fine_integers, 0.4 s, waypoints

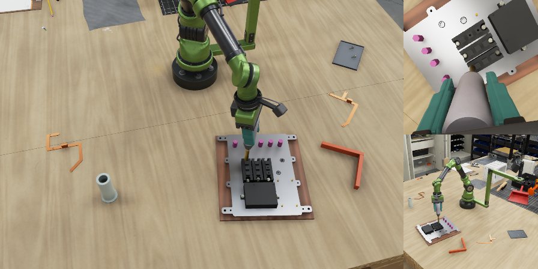R 442 59 170, 10 15 -98, 83 -56 0, 39. Camera 1047 -240 1033, -59 15 -79, 24 97 0
44199,5874,16975,-26882,-14366,-2418,3909

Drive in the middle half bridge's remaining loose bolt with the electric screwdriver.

44180,5812,16637,-26917,-14394,-2372,3010
